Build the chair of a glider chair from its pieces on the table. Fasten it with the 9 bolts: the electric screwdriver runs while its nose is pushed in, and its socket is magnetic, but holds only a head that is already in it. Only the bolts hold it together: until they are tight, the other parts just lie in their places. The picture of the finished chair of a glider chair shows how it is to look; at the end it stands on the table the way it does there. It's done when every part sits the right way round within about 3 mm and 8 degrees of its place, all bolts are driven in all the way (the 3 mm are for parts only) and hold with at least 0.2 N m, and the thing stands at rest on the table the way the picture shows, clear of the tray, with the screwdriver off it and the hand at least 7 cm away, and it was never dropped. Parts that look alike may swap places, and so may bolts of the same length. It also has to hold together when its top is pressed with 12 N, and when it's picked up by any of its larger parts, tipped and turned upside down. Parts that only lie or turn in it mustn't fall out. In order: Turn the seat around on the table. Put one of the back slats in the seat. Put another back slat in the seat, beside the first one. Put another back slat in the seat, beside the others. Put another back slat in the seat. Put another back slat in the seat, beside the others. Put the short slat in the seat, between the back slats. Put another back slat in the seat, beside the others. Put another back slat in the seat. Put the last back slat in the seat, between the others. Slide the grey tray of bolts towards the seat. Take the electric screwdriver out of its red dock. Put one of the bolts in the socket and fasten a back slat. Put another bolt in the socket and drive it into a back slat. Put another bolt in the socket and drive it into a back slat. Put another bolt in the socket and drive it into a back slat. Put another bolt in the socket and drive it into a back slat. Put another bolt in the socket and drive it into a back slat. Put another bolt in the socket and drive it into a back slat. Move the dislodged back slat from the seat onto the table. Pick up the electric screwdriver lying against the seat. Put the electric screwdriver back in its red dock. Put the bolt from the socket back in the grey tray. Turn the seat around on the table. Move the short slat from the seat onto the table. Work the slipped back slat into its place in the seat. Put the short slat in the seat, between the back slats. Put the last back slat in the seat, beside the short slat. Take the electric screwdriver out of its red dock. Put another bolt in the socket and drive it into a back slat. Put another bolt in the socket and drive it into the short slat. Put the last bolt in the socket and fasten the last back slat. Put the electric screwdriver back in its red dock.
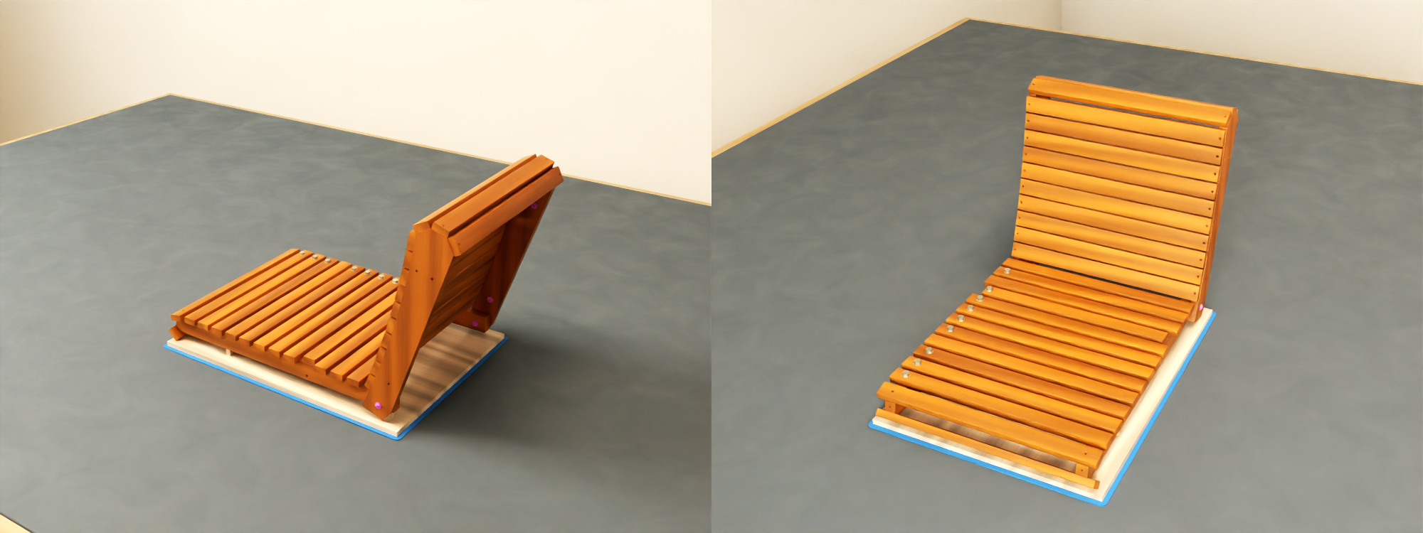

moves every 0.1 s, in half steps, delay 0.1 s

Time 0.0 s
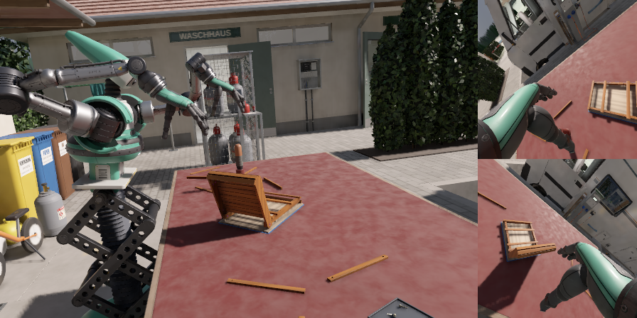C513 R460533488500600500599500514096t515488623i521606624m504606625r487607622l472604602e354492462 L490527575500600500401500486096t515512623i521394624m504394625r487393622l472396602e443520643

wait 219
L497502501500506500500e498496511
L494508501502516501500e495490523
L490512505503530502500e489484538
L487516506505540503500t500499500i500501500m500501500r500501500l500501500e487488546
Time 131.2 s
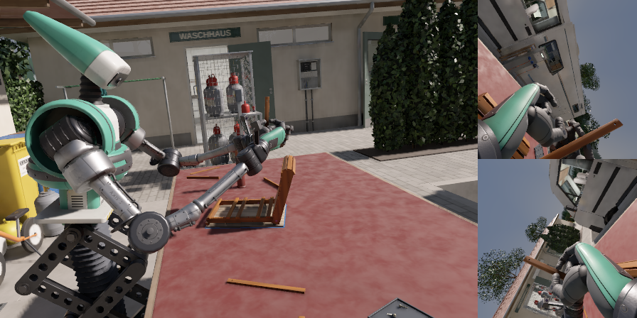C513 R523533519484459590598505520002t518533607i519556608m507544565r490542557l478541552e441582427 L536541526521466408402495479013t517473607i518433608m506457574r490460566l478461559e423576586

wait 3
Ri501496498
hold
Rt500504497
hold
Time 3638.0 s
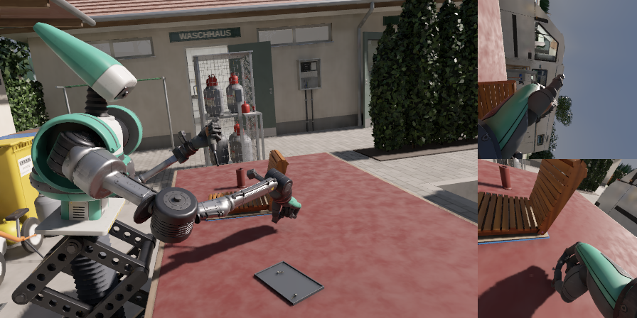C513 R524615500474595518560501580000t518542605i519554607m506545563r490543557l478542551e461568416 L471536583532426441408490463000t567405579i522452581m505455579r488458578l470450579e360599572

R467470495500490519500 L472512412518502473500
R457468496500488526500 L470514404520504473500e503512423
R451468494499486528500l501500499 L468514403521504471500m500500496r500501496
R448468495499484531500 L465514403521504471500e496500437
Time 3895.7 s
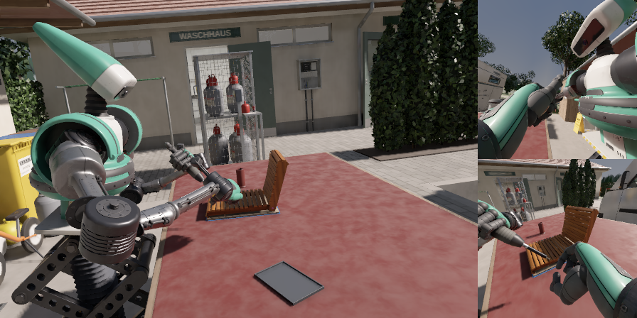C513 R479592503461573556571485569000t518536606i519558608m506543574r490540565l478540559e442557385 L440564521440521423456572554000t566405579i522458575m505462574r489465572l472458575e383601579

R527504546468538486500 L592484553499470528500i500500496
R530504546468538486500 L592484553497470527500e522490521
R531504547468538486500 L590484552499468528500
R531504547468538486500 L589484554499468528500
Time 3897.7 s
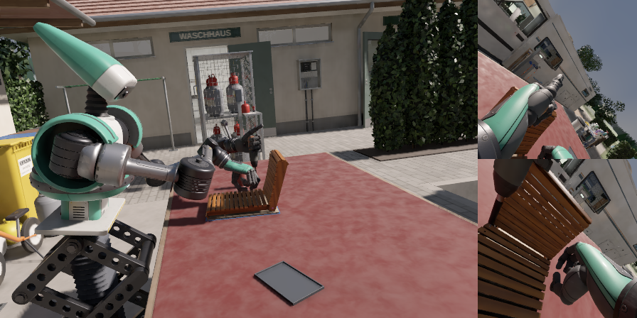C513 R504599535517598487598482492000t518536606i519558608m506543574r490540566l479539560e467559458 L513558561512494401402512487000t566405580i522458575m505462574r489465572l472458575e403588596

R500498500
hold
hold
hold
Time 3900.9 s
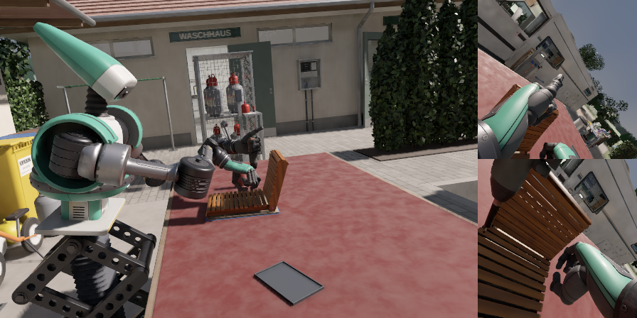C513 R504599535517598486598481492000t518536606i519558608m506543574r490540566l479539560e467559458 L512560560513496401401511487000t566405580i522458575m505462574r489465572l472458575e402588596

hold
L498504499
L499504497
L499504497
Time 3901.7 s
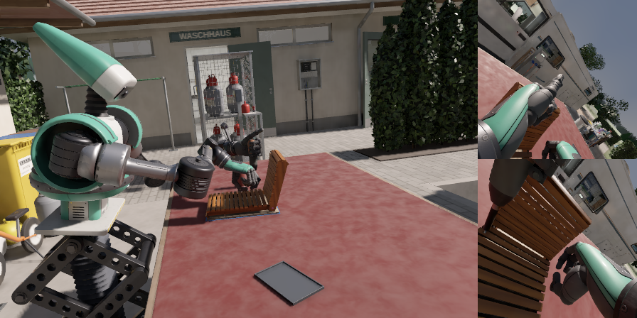C513 R504599535517598486598481492000t518536606i519558608m506543574r490540566l479539560e467559458 L512562560513497401401511487000t566405580i522458575m505462574r489465572l472458575e401589596

hold
hold
hold
hold
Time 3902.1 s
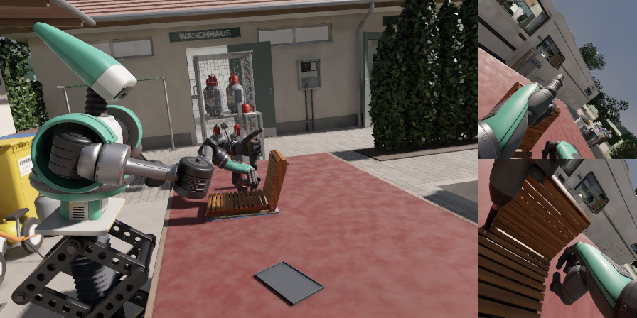C513 R504599535517598486598481492000t518536606i519558608m506543574r490540566l479539560e467559458 L512562560513497401401511487000t566405580i522458575m505462574r489465572l472458575e401589596

hold
hold
hold
hold
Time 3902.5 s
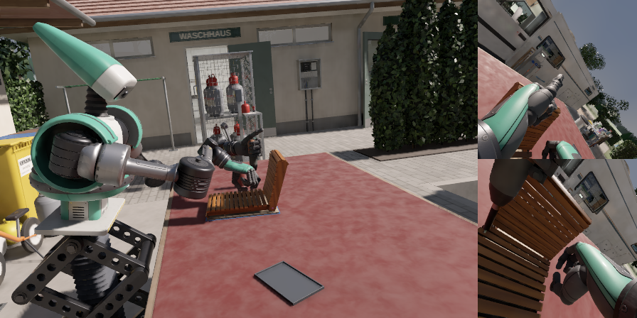C513 R504599535517598486598481492000t518536606i519558608m506543574r490540566l479539560e467559458 L512562560513497401401511487000t566405580i522458575m505462574r489465572l472458575e401589596

hold
hold
hold
hold
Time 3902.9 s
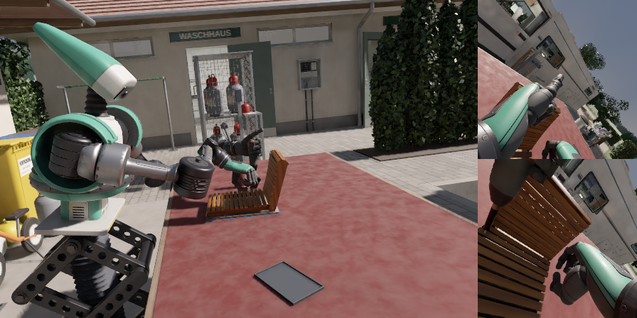C513 R504599535517598486598481492000t518536606i519558608m506543574r490540566l479539560e467559458 L512562560513497401401510487000t566405580i522458575m505462574r489465572l472458575e401589596

hold
hold
hold
hold
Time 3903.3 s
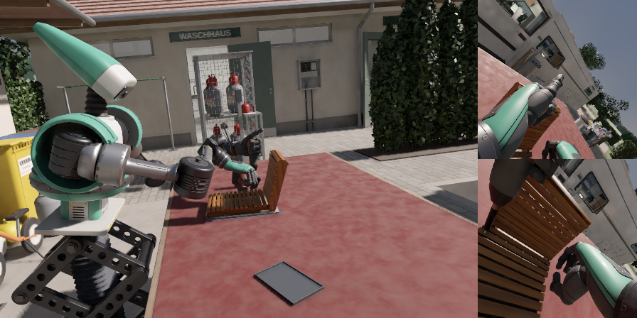C513 R504599535517598486598481492000t518536606i519558608m506543574r490540566l479539560e467559458 L512562560513497401401511487000t566405580i522458575m505462574r489465572l472458575e401589596

hold
hold
hold
L500498500
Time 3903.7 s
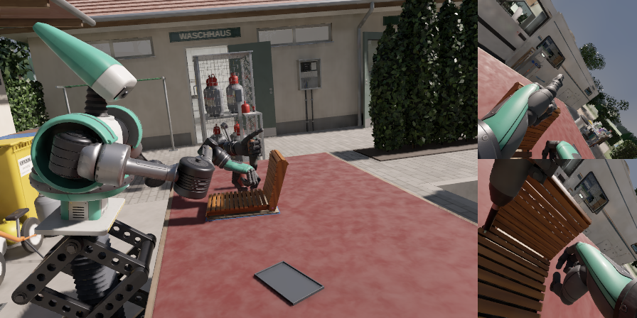C513 R504599535517598486598481492000t518536606i519558608m506543574r490540566l479539560e467559458 L512562560513497401401510487000t566405580i522458575m505462574r489465572l472458575e401589596

L500494500
L500492500
L501492503
hold
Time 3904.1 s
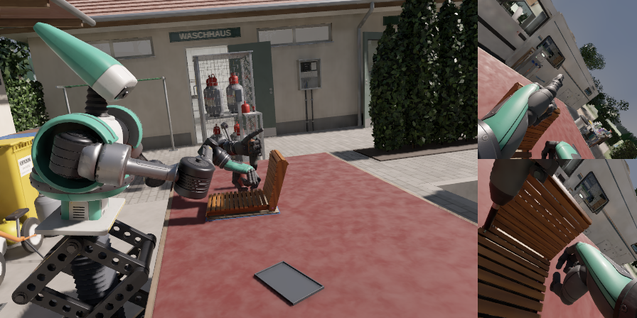C513 R504599535517598486598482492000t518536606i519558608m506543574r490540566l479539560e467559458 L513561560513497401401510487000t566405580i522458575m505462574r489465572l472458575e401589596

L500498500
L498502499
L498504499
L498504499
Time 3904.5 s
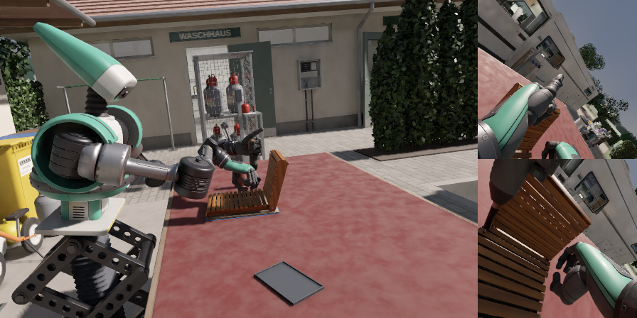C513 R504599535517598486598481492000t518536606i519558608m506543574r490540566l479539560e467559458 L513562561513496401401510487000t566405580i522458575m505462574r489465572l472458575e401589596

L498504499
hold
hold
hold
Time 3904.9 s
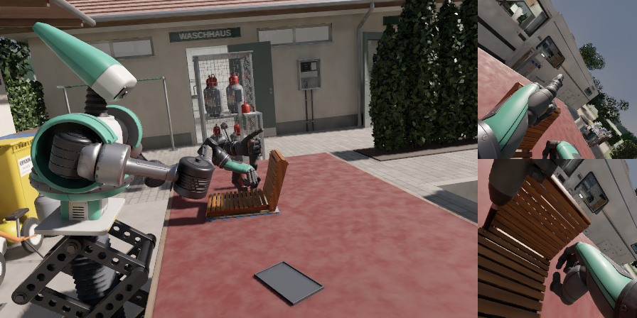C513 R504599535517598486598481492000t518536606i519558608m506543574r490540566l479539560e467559458 L512562560513497401401511487000t566405580i522458575m505462574r489465572l472458575e401589596

hold
hold
hold
hold
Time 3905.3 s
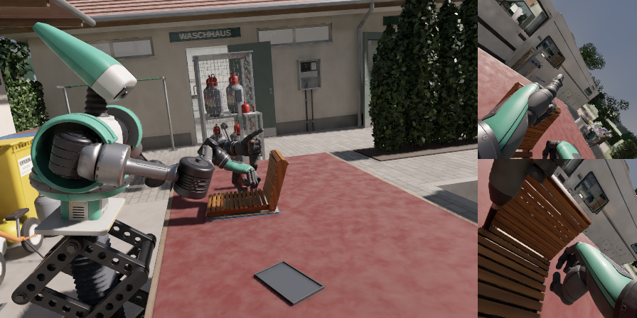C513 R504599535517598486598481492000t518536606i519558608m506543574r490540566l479539560e467559458 L512562560513497401401511487000t566405580i522458575m505462574r489465572l472458575e401589596

hold
hold
hold
hold
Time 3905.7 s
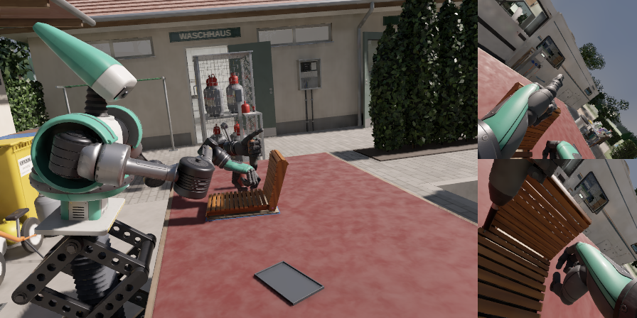C513 R504599535517598486598481492000t518536606i519558608m506543574r490540566l479539560e467559458 L512562560513497401401511487000t566405580i522458575m505462574r489465572l472458575e401589596

hold
hold
hold
hold
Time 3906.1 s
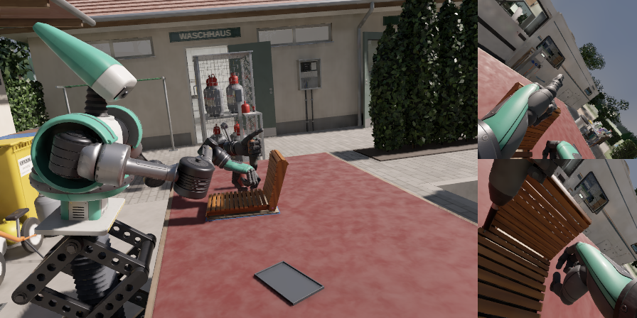C513 R504599535517598486598481492000t518536606i519558608m506543574r490540566l479539560e467559458 L512562560513497401401511487000t566405580i522458575m505462574r489465572l472458575e401589596

hold
hold
hold
hold
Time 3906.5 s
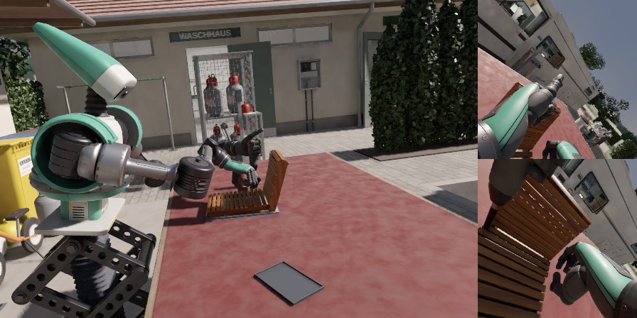C513 R504599535517598486598481492000t518536606i519558608m506543574r490540566l479539560e467559458 L512562560513497401401511487000t566405580i522458575m505462574r489465572l472458575e401589596

hold
hold
hold
hold
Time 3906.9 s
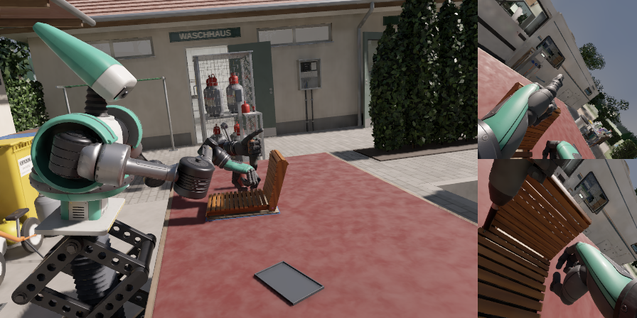C513 R504599535517598486598481492000t518536606i519558608m506543574r490540566l479539560e467559458 L512562560513497401401511487000t566405580i522458575m505462574r489465572l472458575e401589596

L502498501
L500494500
L500492500
hold
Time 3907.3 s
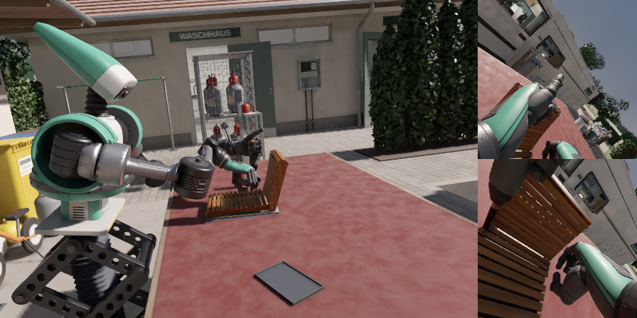C513 R504599535517598486598482492000t518536606i519558608m506543574r490540566l479539560e467559458 L513561560513497401401510487000t566405580i522458575m505462574r489465572l472458575e401589596

L498496499
hold
L498502499
L498504499
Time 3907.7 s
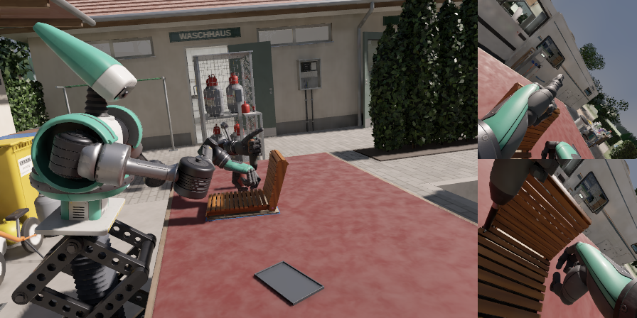C513 R504599535517598486598481492000t518536606i519558608m506543574r490540566l479539560e467559458 L513561560513496401401510487000t566405580i522458575m505462574r489465572l472458575e401589596

L498504499
L500504500
L500504500
hold
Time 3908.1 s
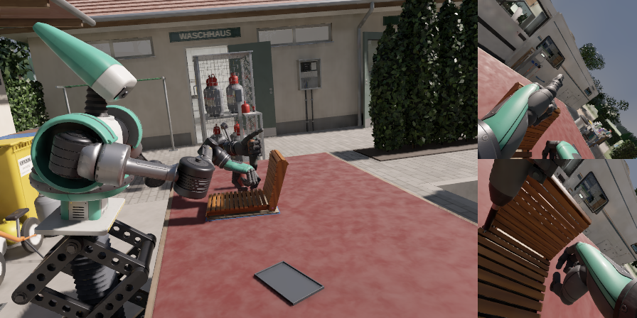C513 R504599535517598486598481492000t518536606i519558608m506543574r490540566l479539560e467559458 L512562560513497401401511487000t566405580i522458575m505462574r489465572l472458575e401589595

hold
hold
hold
hold
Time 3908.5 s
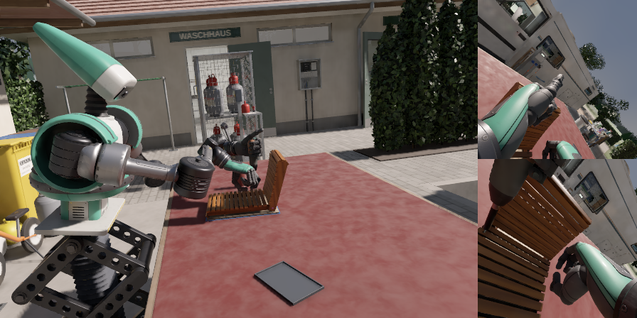C513 R504599535517598486598481492000t518536606i519558608m506543574r490540566l479539560e467559458 L512562560513497401401511487000t566405580i522458575m505462574r489465572l472458575e401589596

hold
hold
hold
hold
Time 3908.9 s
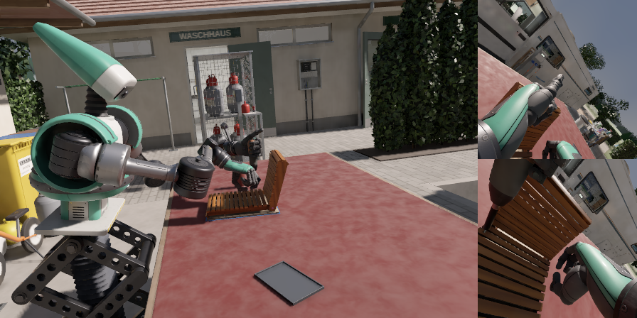C513 R504599535517598486598481492000t518536606i519558608m506543574r490540566l479539560e467559458 L512562560513497401401511487000t566405580i522458575m505462574r489465572l472458575e401589596

hold
hold
hold
hold
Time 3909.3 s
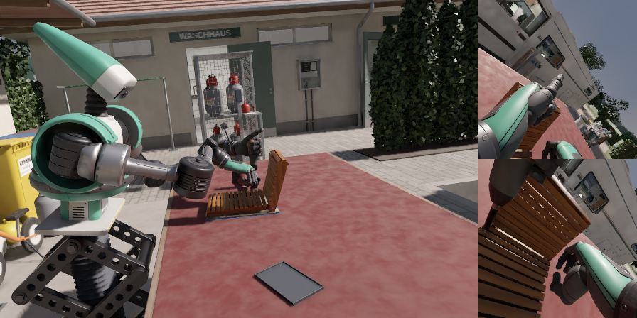C513 R504599535517598486598481492000t518536606i519558608m506543574r490540566l479539560e467559458 L512562560513497401401511487000t566405580i522458575m505462574r489465572l472458575e401589596

hold
hold
hold
hold
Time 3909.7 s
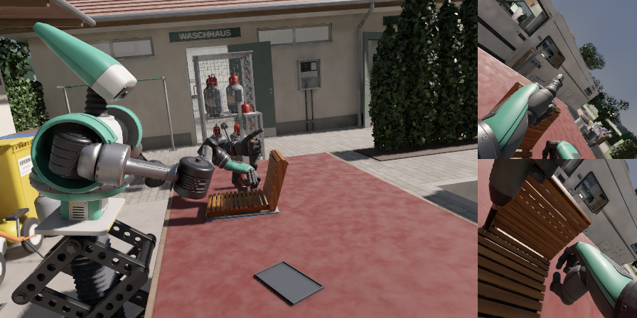C513 R504599535517598486598481492000t518536606i519558608m506543574r490540566l479539560e467559458 L512562560513497401401511487000t566405580i522458575m505462574r489465572l472458575e401589596

hold
hold
hold
hold
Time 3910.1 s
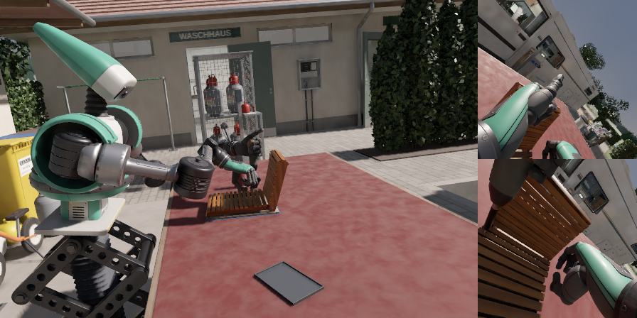C513 R504599535517598486598481492000t518536606i519558608m506543574r490540566l479539560e467559458 L512562560513497401401511487000t566405580i522458575m505462574r489465572l472458575e401589596

hold
L500500500
L500496500
L499494502
